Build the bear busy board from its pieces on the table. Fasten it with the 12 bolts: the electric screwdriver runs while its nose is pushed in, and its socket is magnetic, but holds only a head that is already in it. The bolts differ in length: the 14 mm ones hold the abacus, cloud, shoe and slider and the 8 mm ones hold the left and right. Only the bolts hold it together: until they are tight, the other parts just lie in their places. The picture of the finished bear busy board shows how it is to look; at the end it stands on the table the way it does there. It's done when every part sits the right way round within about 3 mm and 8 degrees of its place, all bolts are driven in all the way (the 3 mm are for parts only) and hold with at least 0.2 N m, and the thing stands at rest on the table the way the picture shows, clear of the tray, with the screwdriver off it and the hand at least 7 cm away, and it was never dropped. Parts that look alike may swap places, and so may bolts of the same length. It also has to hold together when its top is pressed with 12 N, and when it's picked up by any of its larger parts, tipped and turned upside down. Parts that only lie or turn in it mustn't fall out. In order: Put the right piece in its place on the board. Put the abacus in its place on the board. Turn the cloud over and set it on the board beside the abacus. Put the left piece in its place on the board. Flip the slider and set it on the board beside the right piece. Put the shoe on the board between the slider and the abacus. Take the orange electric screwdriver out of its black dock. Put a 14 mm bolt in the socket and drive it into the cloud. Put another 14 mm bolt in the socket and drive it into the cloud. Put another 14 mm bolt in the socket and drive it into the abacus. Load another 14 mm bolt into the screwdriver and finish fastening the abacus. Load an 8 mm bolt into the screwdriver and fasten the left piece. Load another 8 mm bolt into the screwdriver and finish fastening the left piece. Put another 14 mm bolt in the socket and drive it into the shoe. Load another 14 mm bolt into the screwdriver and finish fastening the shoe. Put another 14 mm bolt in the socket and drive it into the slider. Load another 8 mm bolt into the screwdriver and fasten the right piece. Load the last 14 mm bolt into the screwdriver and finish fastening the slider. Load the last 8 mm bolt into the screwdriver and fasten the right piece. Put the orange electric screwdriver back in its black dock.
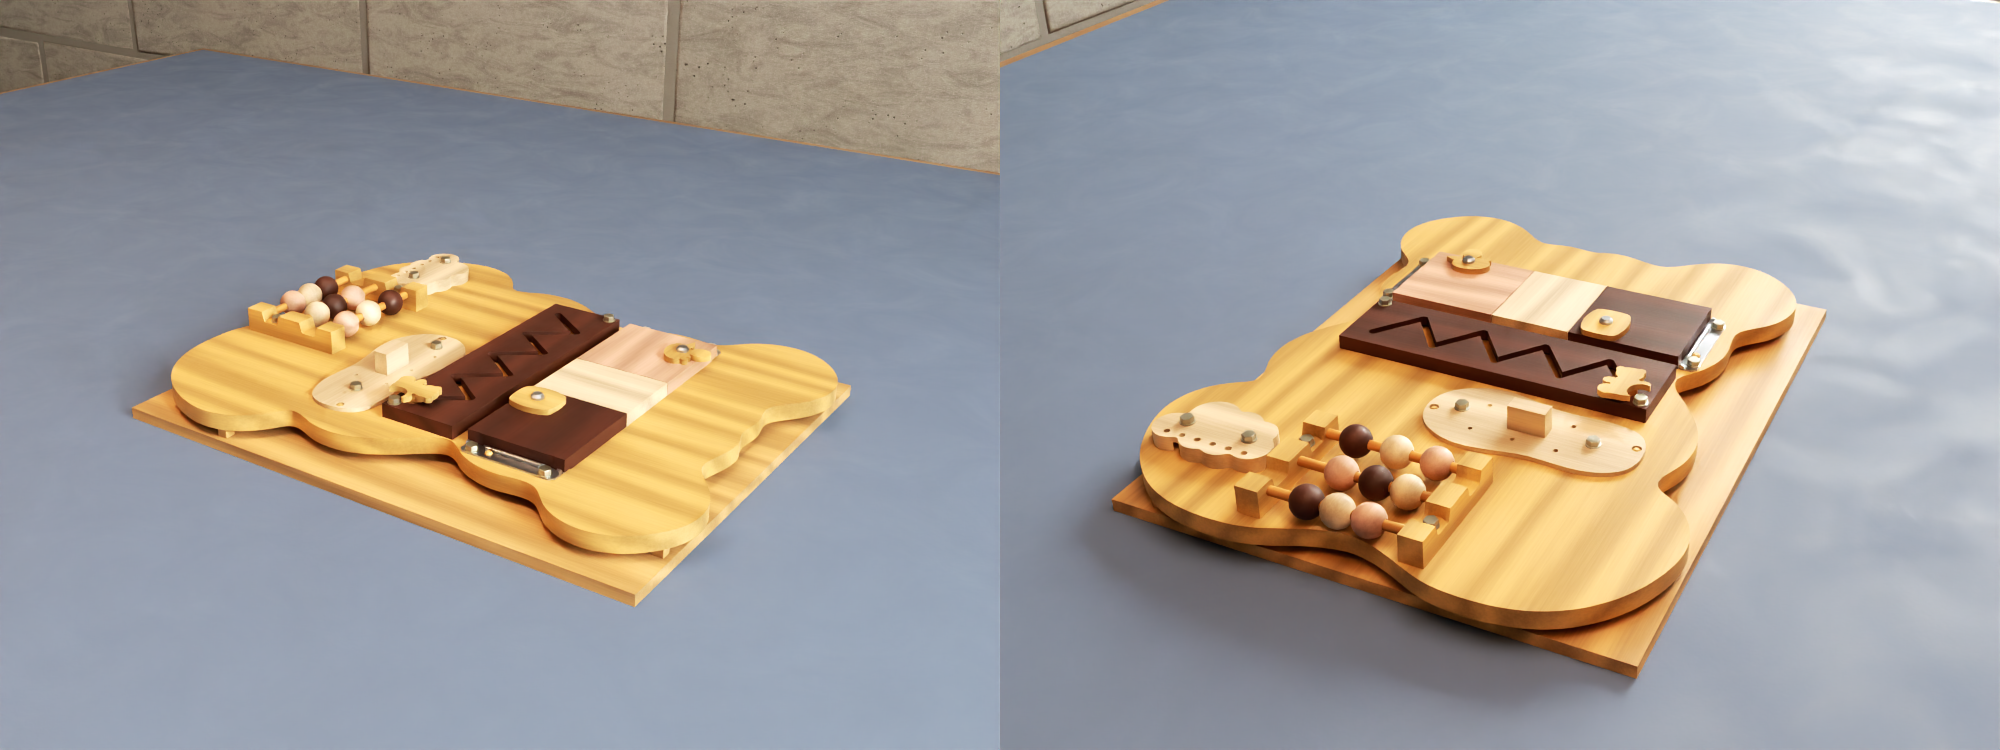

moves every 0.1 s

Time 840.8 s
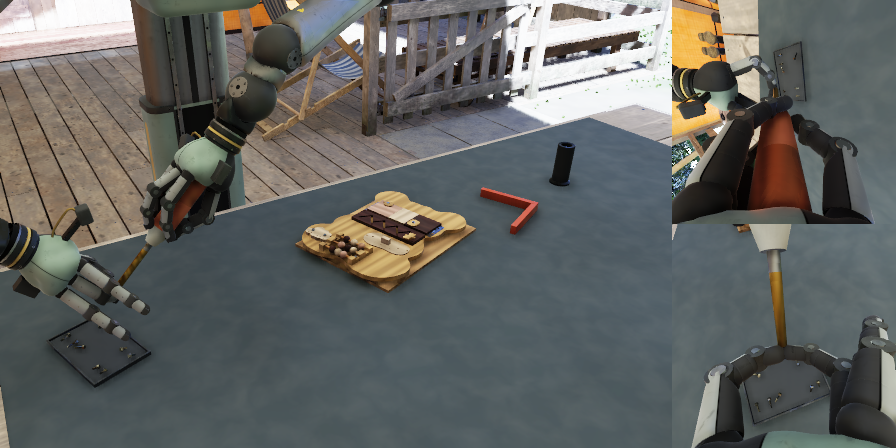C530 R417635440561571536551500414000t500492628i523590639m500506630r477590639e354548478 L437615452444576466565565539027t500515644i523500646m500471647r477499646e520537536

Rt500503498i500498501m500493495r500498501 L502496502
Ri500494504r500494504 L501496502
Ri500493504r500493504
hold
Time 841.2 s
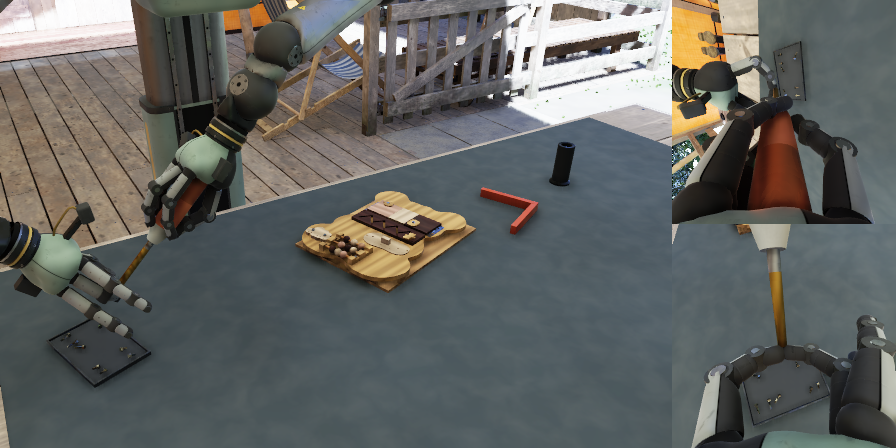C530 R418635440561571536551500414000t500492628i523584643m500506630r477584643e354548478 L437614452445576466565565539027t500515644i523500646m500471647r477499646e520536536

Ri500498501r500498501 L501498501
Ri500497501m500493496r500497501
Ri500497501r500497501
hold
Ri500497501m500494496r500497501
Rt500502499i500499500m500495497r500499500
Ri500502499m500496497r500502499
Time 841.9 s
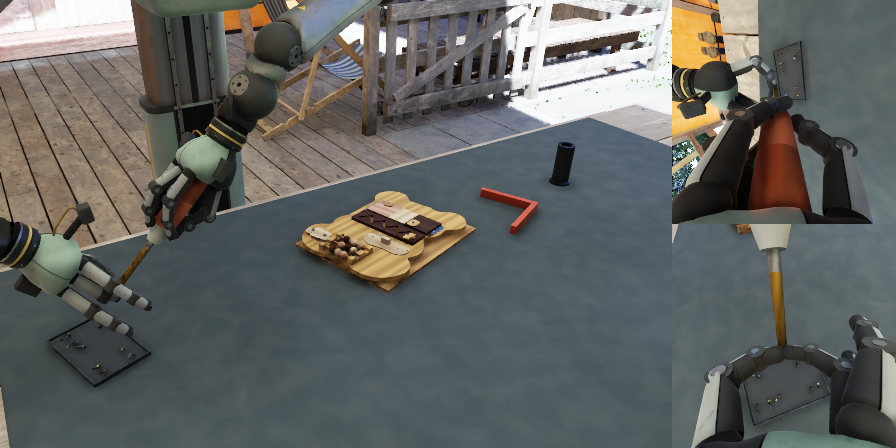C530 R418635440561571536551500414000t500492628i523578645m500506630r477578645e354548478 L437614452445576466565565539027t500515644i523500646m500471647r477499646e520536536

R500499503i500505498m500497498r500505498 L500498502500499500500
R499500502t500501500i500507497r500507497e504496497
R498501501i500507497r500507497
R497501500i500506497r500506497 L501498501
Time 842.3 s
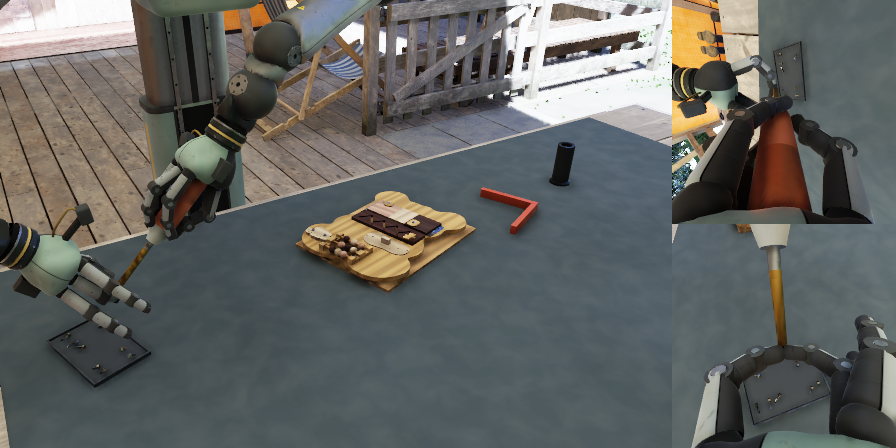C530 R417635440561571536551500414000t500492629i523585642m500506630r477585642e354547477 L437614452445576466565565540027t500515644i523500646m500471647r477499646e520536536

R497502500i500505497m500497498r500505497e508498496
R497502500
R498501500i500503498m500497498r500503498
hold
